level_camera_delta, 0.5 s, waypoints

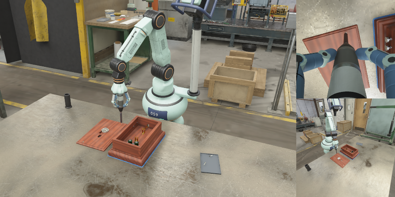R -157 760 1411, 1 100 1, 37 0 -93, 29, tips 0 -24 144, 21 13 145, -17 9 143. Base. Camera 907, 1 45 89, 100 -2 0

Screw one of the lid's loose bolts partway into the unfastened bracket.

R501502500500501500486t501515493i477485486m518491489
